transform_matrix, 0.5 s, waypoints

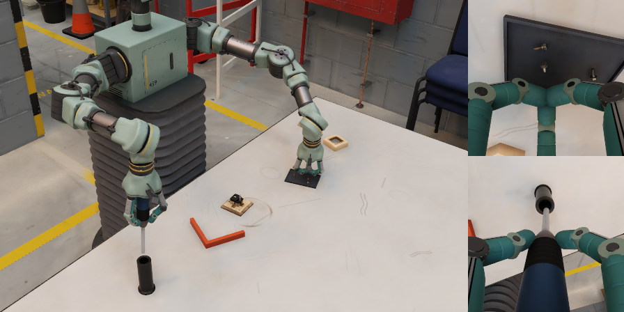R 543 -521 259, -3 -5 -100, -82 -58 5, 24, tips 0 -21 145, 16 10 144, -18 10 145. L 599 216 21, -11 19 -98, -51 -85 -11, 0, tips 0 7 131, 6 -3 131, -7 -3 132. Base. Camera 1404 -1256 1204, -51 65 -56, 78 62 2
right matrix: 0.577 -0.816 -0.030 0.543 -0.816 -0.576 -0.049 -0.521 0.022 0.053 -0.998 0.259; gripper: 0.024; thumb: 0.000 -0.021 0.145; index: 0.016 0.010 0.144; middle: -0.018 0.010 0.145
left matrix: 0.853 -0.511 -0.109 0.599 -0.486 -0.853 0.192 0.216 -0.191 -0.111 -0.975 0.021; gripper: 0.000; thumb: 0.000 0.007 0.131; index: 0.006 -0.003 0.131; middle: -0.007 -0.003 0.132
base: 0.000 0.000 0.000

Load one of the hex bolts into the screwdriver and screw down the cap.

right matrix: 0.577 -0.816 -0.030 0.543 -0.816 -0.576 -0.049 -0.520 0.023 0.053 -0.998 0.260; gripper: 0.009; thumb: -0.002 -0.003 0.137; index: -0.003 0.000 0.133; middle: 0.008 -0.007 0.127
left matrix: 0.853 -0.510 -0.108 0.599 -0.486 -0.853 0.192 0.216 -0.190 -0.111 -0.975 0.021; gripper: 0.011; thumb: 0.000 0.013 0.132; index: 0.012 -0.006 0.132; middle: -0.012 -0.007 0.133
